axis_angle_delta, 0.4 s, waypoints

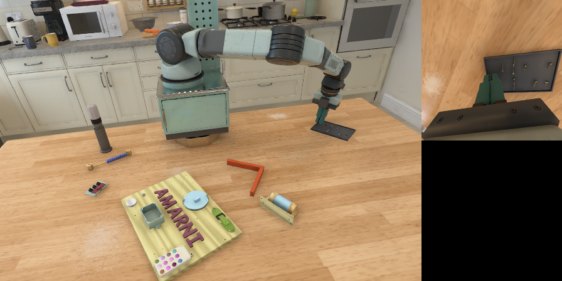R 50 522 32, -9 -7 -99, 73 67 -12, 6. Camera 945 -31 575, -84 8 -54, 13 99 -7

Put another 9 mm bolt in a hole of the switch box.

position: 8.1 -13.1 1.3; rotation: 0.16 -0.07 -0.98 6.6; gripper: 0.0
